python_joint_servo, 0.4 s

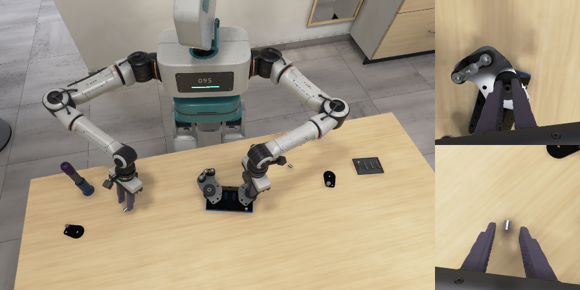R joints 91 61 -107 116 -117 78 -79, 461 -332 44, 26 -22 -94, -65 -76 0, 40. L joints 89 40 -91 104 -91 88 -5, 448 163 97, 0 0 -100, 94 35 0, 14. Torso joints 306. Base. Camera 892 23 1114, -54 1 -84, 4 100 -1
right.servo_j([1.584, 1.071, -1.867, 2.031, -2.048, 1.364, -1.380])
right.gripper.move(0.040)
left.servo_j([1.549, 0.696, -1.589, 1.818, -1.595, 1.542, -0.096])
left.gripper.move(0.014)
torso.move(0.306)
base.move(0.000, 0.000, 0.000)

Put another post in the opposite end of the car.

right.servo_j([1.584, 1.070, -1.867, 2.031, -2.047, 1.364, -1.381])
left.servo_j([1.546, 0.696, -1.591, 1.818, -1.598, 1.539, -0.096])
left.gripper.move(0.025)
